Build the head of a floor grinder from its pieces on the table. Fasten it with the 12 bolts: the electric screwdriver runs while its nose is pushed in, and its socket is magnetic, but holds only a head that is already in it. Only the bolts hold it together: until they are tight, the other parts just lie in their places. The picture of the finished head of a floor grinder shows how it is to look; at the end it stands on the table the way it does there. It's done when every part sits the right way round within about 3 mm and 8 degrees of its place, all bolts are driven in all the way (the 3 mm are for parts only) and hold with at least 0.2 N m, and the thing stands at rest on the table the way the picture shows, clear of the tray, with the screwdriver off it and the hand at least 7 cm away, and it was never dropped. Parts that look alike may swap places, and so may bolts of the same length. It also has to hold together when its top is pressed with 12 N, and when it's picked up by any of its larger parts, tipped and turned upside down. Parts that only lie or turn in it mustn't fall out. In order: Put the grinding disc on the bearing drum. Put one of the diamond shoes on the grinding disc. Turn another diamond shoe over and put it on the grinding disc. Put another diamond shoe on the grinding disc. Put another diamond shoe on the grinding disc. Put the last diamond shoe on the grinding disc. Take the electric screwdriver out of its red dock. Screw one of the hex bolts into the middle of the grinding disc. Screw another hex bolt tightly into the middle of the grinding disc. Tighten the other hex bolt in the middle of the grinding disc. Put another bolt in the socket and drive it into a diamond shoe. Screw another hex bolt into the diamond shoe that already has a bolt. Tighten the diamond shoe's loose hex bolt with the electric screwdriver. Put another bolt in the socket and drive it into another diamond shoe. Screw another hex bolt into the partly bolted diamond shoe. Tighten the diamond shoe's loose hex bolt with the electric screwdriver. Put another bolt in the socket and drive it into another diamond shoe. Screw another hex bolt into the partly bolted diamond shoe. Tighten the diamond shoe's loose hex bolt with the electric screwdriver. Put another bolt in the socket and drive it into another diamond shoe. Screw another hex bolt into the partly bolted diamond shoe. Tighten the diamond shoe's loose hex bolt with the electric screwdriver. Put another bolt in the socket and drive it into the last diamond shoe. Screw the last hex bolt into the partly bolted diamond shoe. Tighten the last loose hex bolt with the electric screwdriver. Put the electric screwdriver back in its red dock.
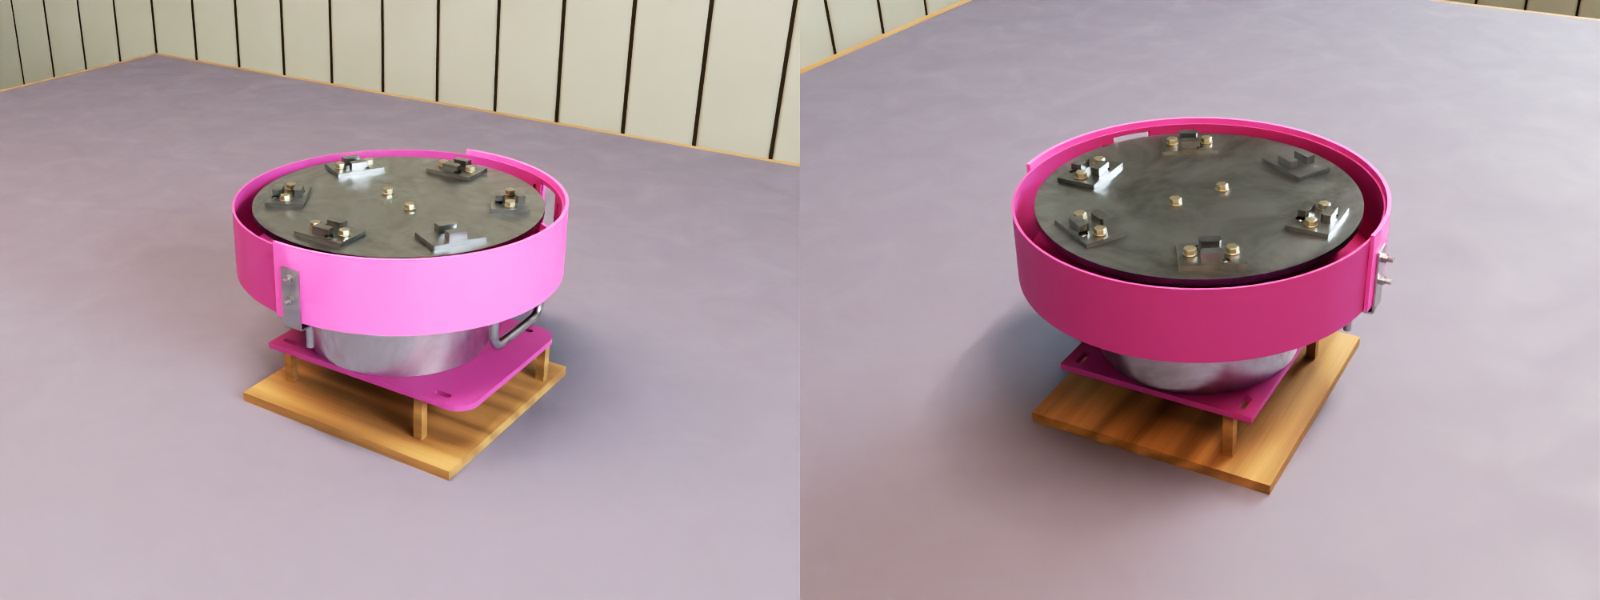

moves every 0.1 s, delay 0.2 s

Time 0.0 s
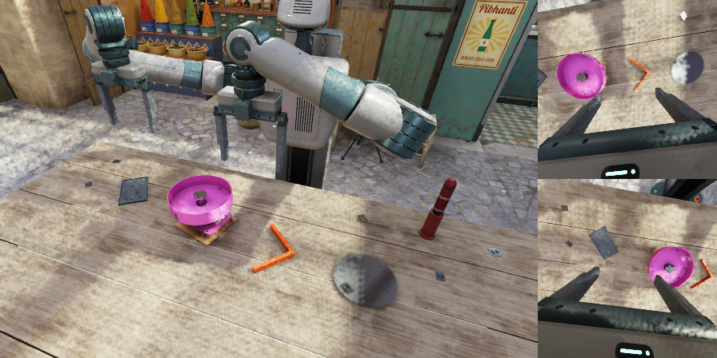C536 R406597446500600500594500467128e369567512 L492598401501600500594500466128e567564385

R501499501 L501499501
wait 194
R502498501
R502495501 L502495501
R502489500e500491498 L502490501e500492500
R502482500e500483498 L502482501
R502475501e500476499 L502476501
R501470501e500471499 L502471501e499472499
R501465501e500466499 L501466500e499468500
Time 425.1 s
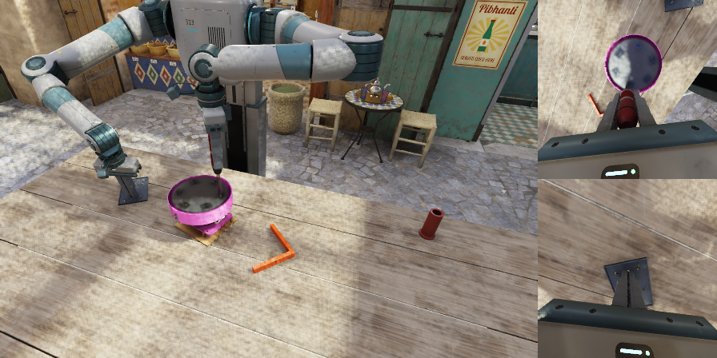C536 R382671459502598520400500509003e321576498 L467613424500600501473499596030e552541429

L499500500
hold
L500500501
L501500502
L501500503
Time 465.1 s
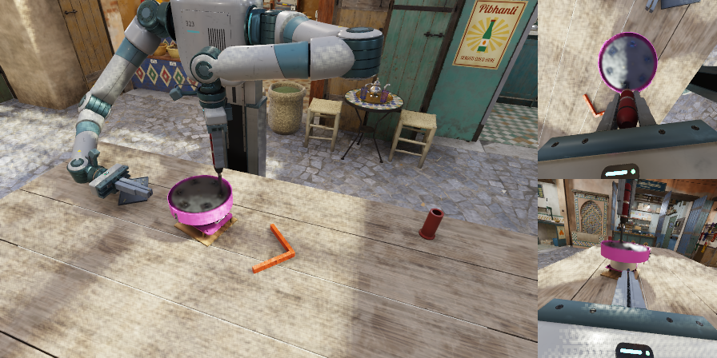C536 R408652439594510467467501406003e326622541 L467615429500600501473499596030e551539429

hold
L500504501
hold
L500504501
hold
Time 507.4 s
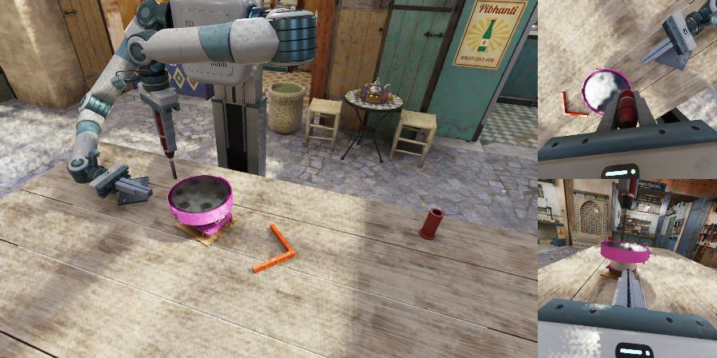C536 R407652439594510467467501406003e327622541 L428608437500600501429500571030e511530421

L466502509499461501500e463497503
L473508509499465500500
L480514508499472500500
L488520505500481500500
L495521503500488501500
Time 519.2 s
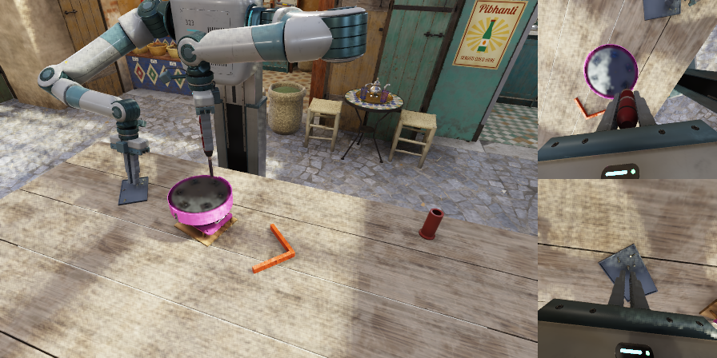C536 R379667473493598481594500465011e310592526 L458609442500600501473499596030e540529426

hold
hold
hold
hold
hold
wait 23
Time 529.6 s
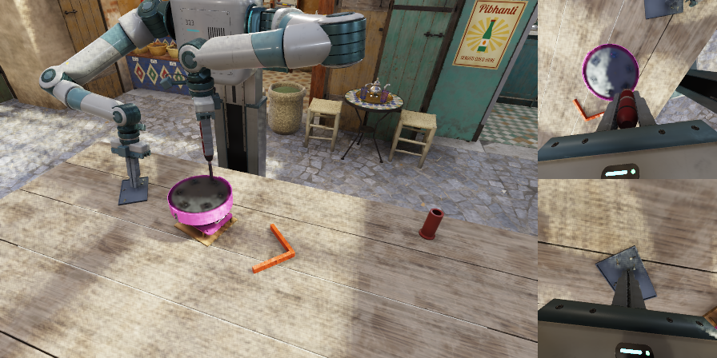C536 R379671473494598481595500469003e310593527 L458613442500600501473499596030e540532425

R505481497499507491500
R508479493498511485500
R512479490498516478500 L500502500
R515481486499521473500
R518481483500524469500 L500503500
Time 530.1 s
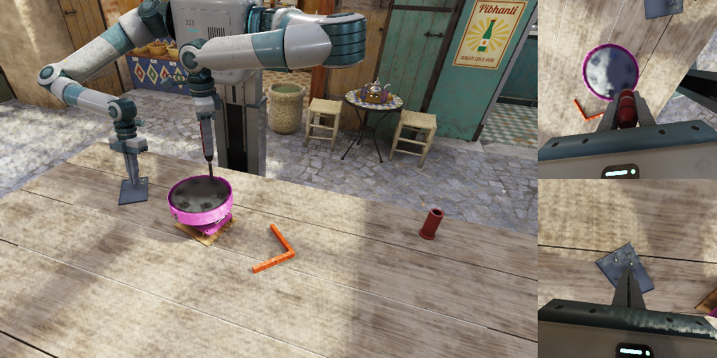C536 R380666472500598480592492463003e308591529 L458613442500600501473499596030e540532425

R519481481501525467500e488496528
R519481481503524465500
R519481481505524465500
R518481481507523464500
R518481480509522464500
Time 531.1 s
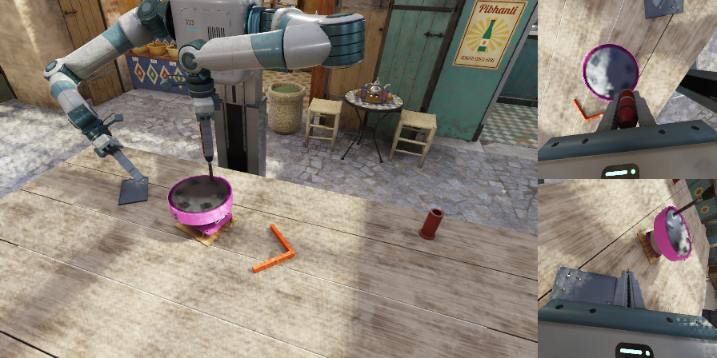C536 R395652457566569470517447417003e303593547 L458614442500600501473499596030e540532425

R515496474519512463500
R515497475519510464500
R515498477518508467500
R516499479516506471500
R517501483513504477500
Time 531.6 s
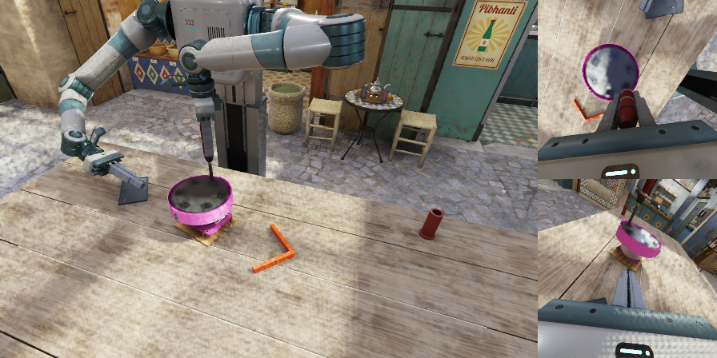C536 R400650446588536468477472407003e313607546 L458614442500600501473499596030e540532425

R517504488510502483500
R514504493507501489500
R510504497504501494500
R506502499502501497500
L500501501
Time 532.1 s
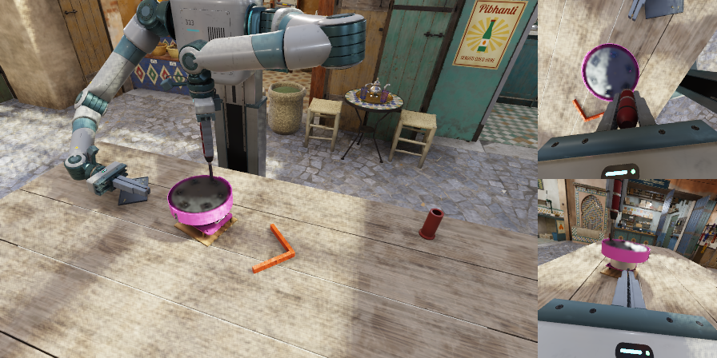C536 R407651439594511467467499405003e326620541 L458614442500600501473499596030e540532425

hold
hold
hold
hold
hold
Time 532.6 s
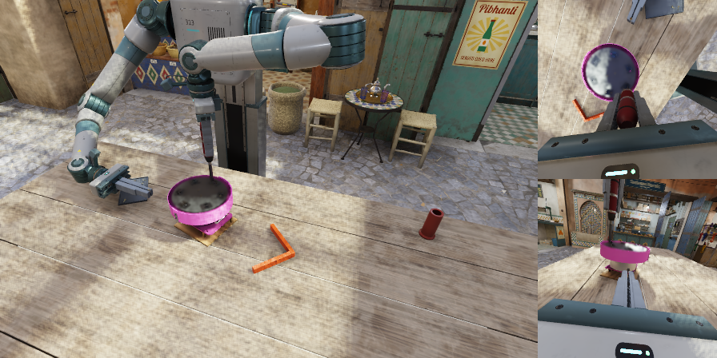C536 R408652439594510467467501406003e326620541 L458614442500600501473499596030e540532425

hold
hold
R500499500
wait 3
L501502500
hold
hold
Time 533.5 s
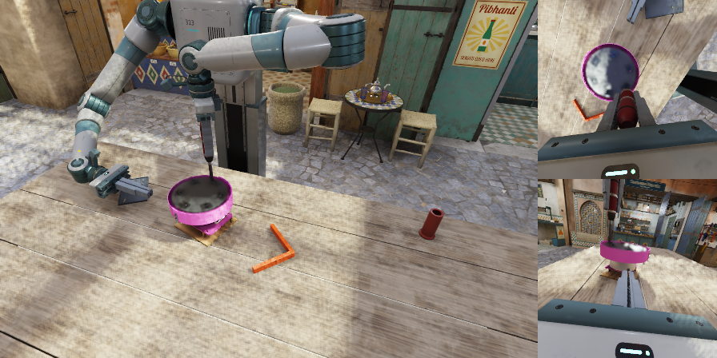C536 R408652439594510467467501406003e326620541 L458614442500600501473499596030e540532425

L501502501
hold
L500503501
hold
hold
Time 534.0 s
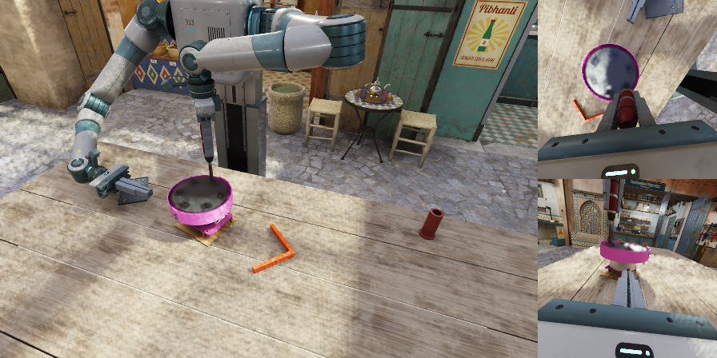C536 R408652439594510467467501406003e326620541 L458614442500600501473499596030e540533425

hold
hold
hold
L501502501
hold
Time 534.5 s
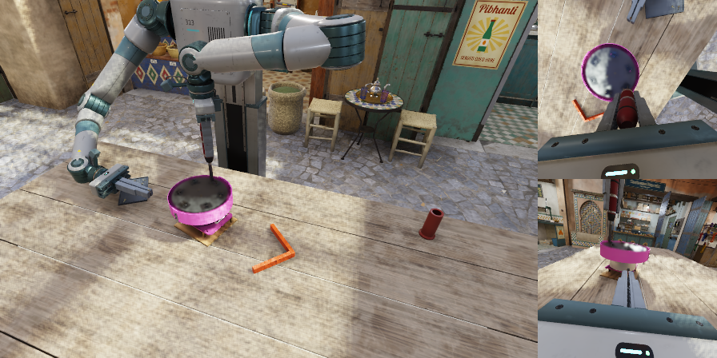C536 R408652439594510467467501406003e326620540 L458615442500600501473499596030e540533425

hold
hold
Le498499499
Re501500497 L501502500
hold
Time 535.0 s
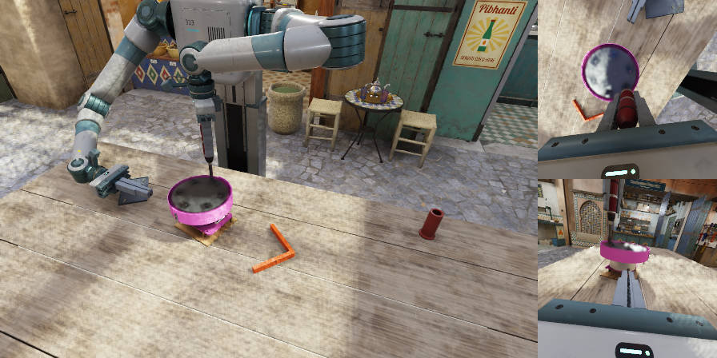C536 R408652439594510467467501406003e326620540 L458615442500600501473499596029e540533425

L501504500
hold
hold
L501504501
hold
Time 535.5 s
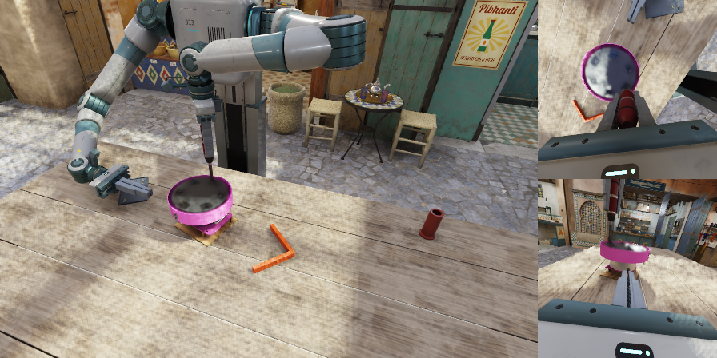C536 R408652439594510467467501406003e326620540 L458615442500600501473499596029e540533425

L500505500
hold
hold
hold
hold
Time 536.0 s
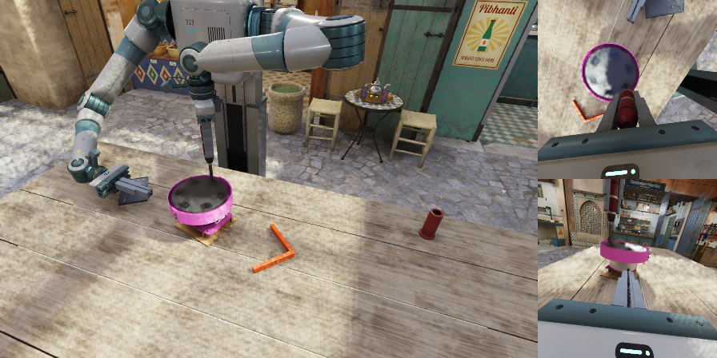C536 R408652439594510467467501406003e326620540 L458615442500600501473499596029e540533425

hold
hold
hold
hold
hold
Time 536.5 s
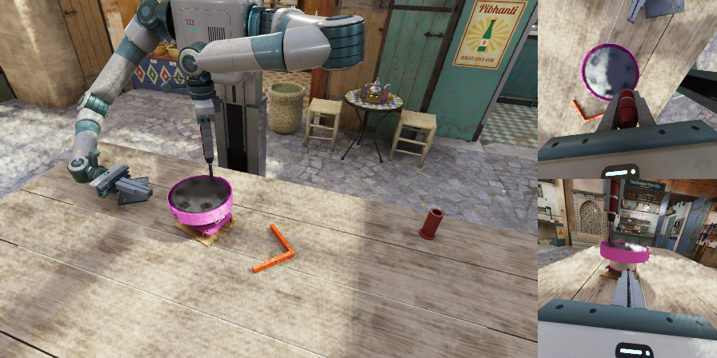C536 R408652439594510467467501406003e326620540 L458615442500600501473499596029e540533425

hold
hold
hold
L501502501
L501500501
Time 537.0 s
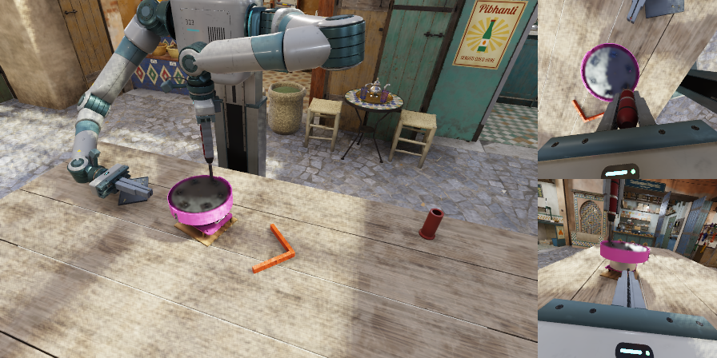C536 R408652439594510467467501406003e326620540 L458615442500600501473499596029e540533425

L501496500e500495501
L502491500
L504489499
L507489497
L510489495
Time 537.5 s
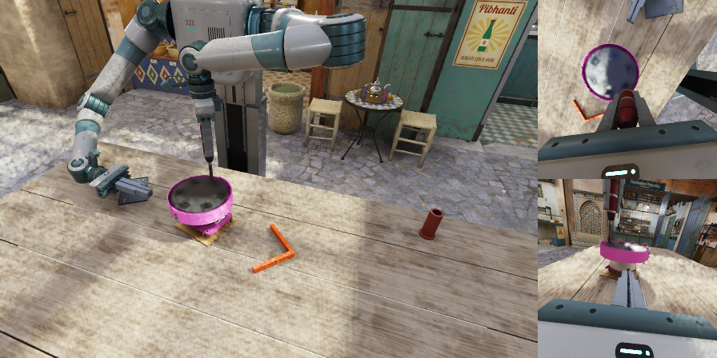C536 R408652438594510467467501406003e326621540 L458614442500600502473498596029e540532425

L511494494
L510498495
L507500496
hold
L501500500
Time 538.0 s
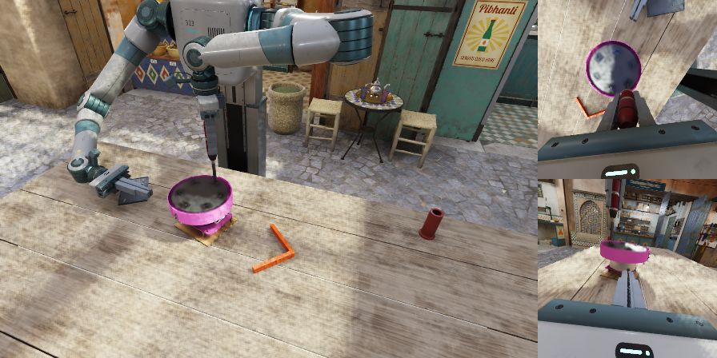C536 R408652439594510467467501406003e326620541 L462611440500600501473499596029e545530427

hold
hold
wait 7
L500500502
L500501503
L500502503
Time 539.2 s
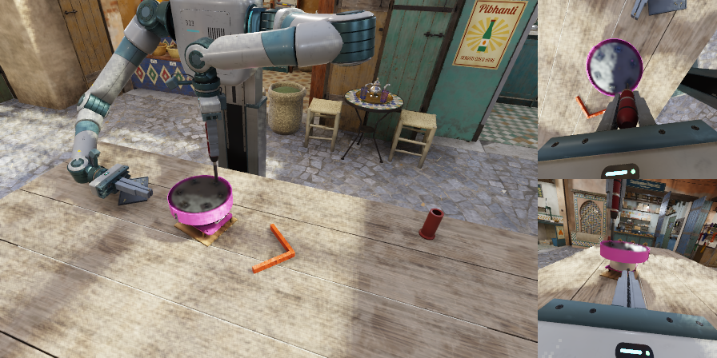C536 R408652438594510467467501406003e326621541 L462612439500600501473499596029e545531427

hold
L501501502
hold
L501501502
hold
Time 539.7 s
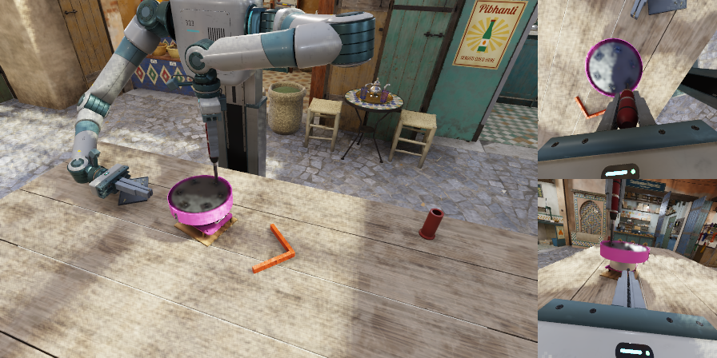C536 R408652438594510467467501406003e326621541 L462613440500600501473499596029e545531427

L500502501
hold
L500503501
hold
hold
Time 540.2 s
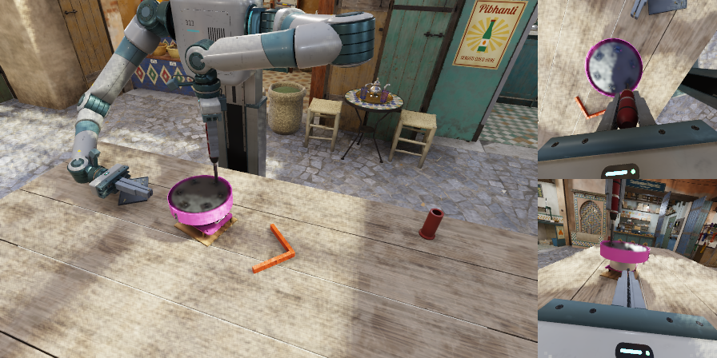C536 R408652439594510467467501406003e326621540 L462613440500600501473499596029e545532427

hold
L501503501
hold
hold
L500503502
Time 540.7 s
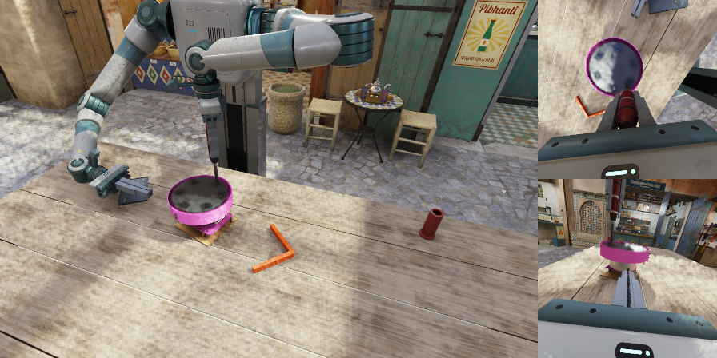C536 R408652439594510467467501406003e326621540 L462614439500600501473500596029e545532427

hold
L501503502
L501502502
hold
hold
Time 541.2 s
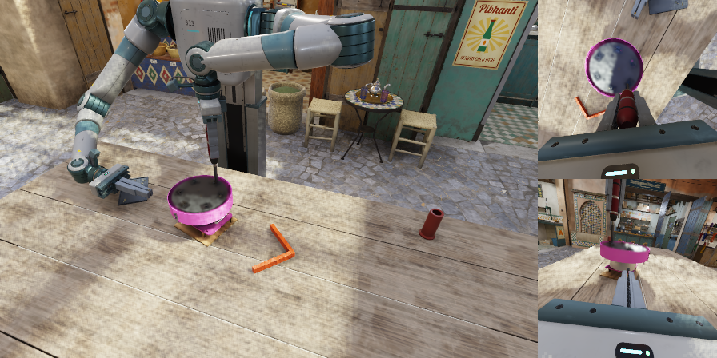C536 R408652438594510467467501406003e326621540 L462614439500600501473499596029e545532427

L500503502
hold
L501503502
hold
hold
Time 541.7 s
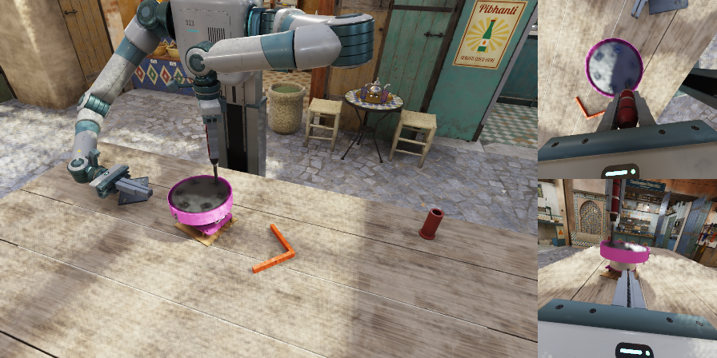C536 R408652439594510467467501406003e326621540 L462614440500600500473500596029e545532427

hold
hold
L500503502
hold
hold
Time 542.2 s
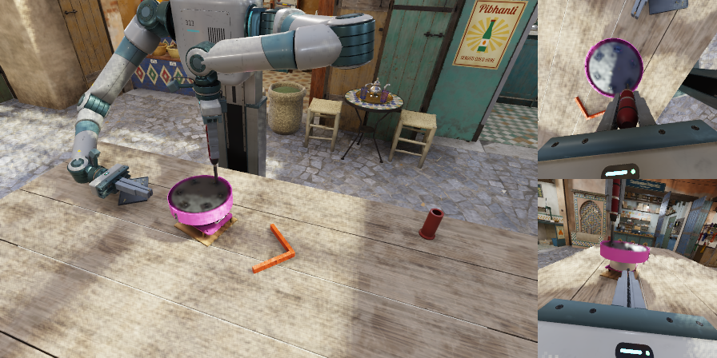C536 R408652439594510467467501406003e326621540 L462614440500600500473499596029e545532427

L501503502
hold
L501504502
hold
hold
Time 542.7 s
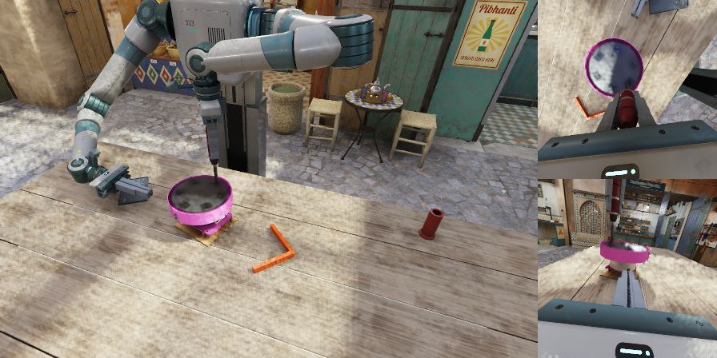C536 R408652439594510467467501406003e326621540 L462615440500600500473500596029e545533427

L501504501
hold
hold
hold
hold
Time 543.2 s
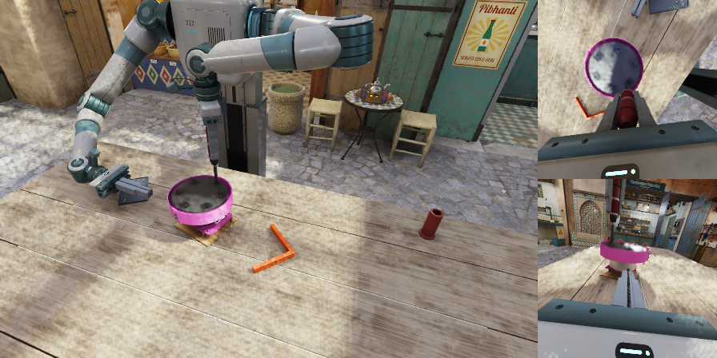C536 R408652439594510467467501406003e326621540 L462615439500600501473499596029e545533427

hold
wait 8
L501503502
L501501502
L501498502
L500492502
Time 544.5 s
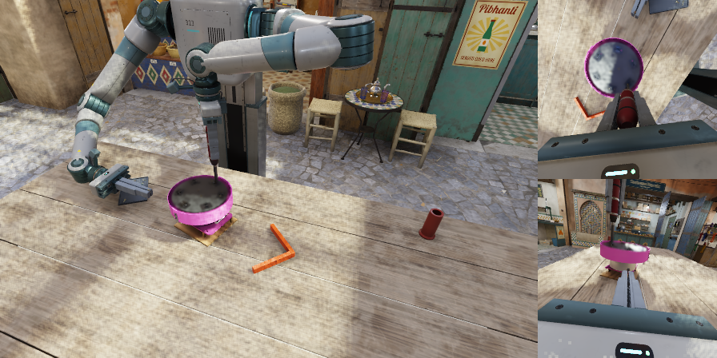C536 R408652439594510467467501406003e326621540 L462615439500600501473499596029e545533427

L497488501501498500500
L488485501500495500500e486489496
L476482500500490500500
L461486499500484500500
L449491498500478500500
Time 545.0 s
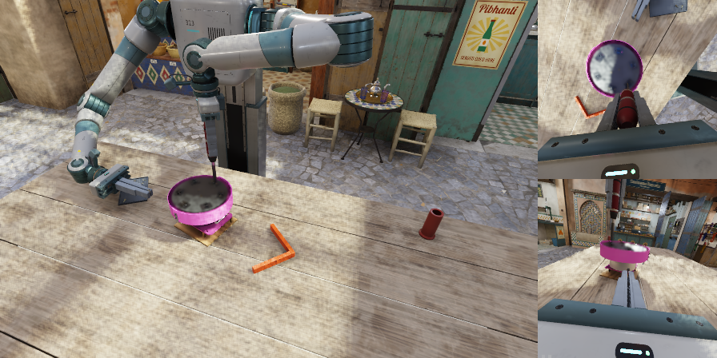C536 R408652438594510467467501406003e326620540 L460612439500600501470499595029e544531427

L439493496500475500500e438494487
L435494495499472500500
L434494495499471501500
L436495497499469501500
L442496500499467501500e442496499
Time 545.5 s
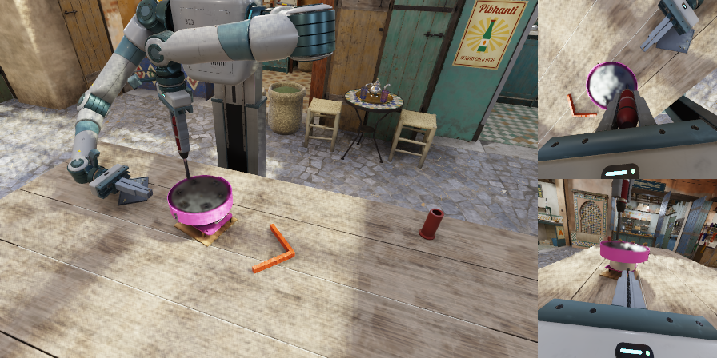C536 R408652438594510467467501406003e326620540 L438609438501600501441499581029e523528422

L448497503499464501500
L456498506499461501500
L463501508500460501500
L471507508500464501500
L478514507500470500500
